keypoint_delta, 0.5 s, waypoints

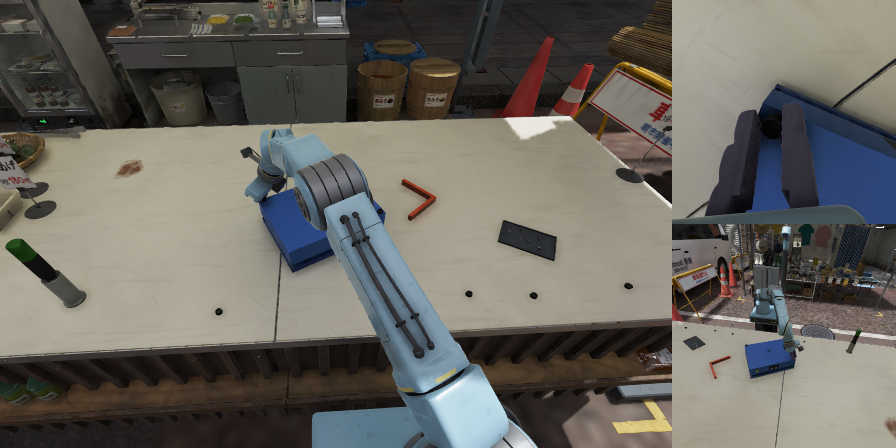R -206 599 699, -36 91 19, 45 -1 90, 16. Base. Camera 705, 0 72 70, 100 0 0

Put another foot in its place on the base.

R500503500502501504498501496 B500500500
